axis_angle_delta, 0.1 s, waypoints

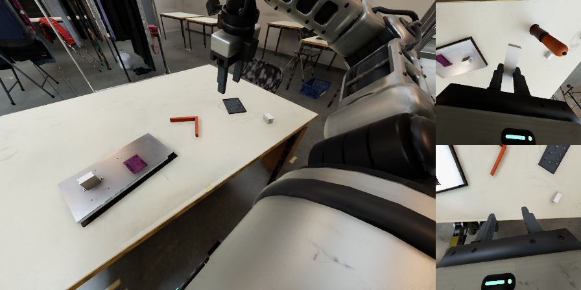R 364 -348 265, 22 -11 -97, 11 -98 13, 55. L 421 275 278, 24 7 -97, 34 93 15, 22. Base. Head -43 46. Camera 99 -55 430, 51 -48 -72, -69 -73 0

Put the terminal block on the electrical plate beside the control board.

right position: 0.7 0.8 0.0; rotation: 0.00 0.00 1.00 1.5
left position: -0.5 1.0 0.0; gripper: 0.0
base: 0.0 0.0 -3.0
head: 0.9 -0.1
